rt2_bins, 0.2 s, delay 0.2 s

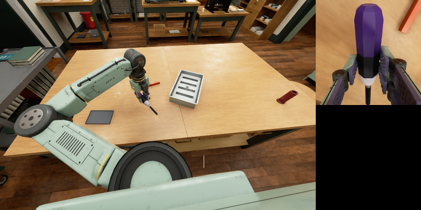R 639 21 853, -2 -3 -100, 59 -81 1, 30. Base. Head -8 54. Camera 229 -10 1338, 58 -8 -81, -14 -99 0

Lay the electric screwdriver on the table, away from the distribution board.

0 125 132 113 124 133 130 255 128 128 128 128 128
